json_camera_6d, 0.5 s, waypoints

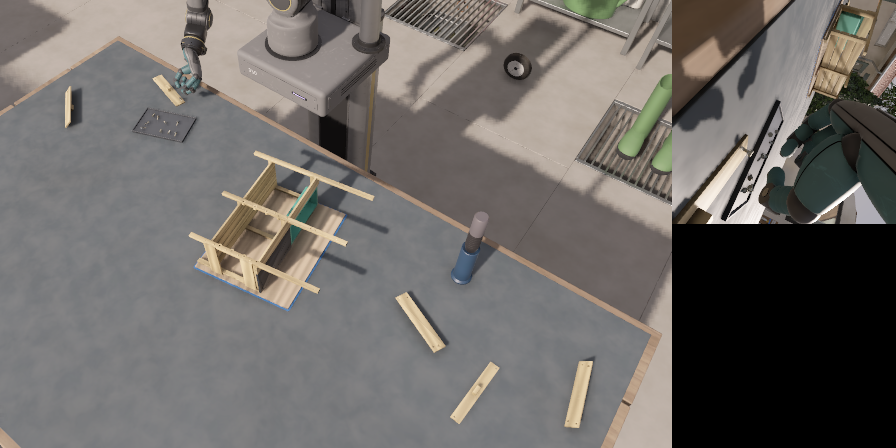R -440 -373 1630, -67 73 12, 62 64 -46, 6, tips 14 26 91, 15 52 92, 6 37 62. Base. Camera 1138, 1 -59 -81
{"arm": {"position": [-0.440, -0.373, 1.630], "rotation": [0.412, 0.234, 0.881, 0.620, 0.636, -0.459], "gripper": 0.006, "thumb": [0.014, 0.026, 0.091], "index": [0.015, 0.052, 0.092], "middle": [0.006, 0.037, 0.062]}, "base": [0.000, 0.000, 0.000]}

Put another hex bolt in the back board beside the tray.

{"arm": {"position": [-0.441, -0.380, 1.614], "rotation": [0.544, 0.073, 0.836, 0.620, 0.636, -0.459], "gripper": 0.006, "thumb": [0.014, 0.026, 0.091], "index": [0.014, 0.052, 0.091], "middle": [0.006, 0.037, 0.062]}, "base": [0.000, 0.000, 0.000]}
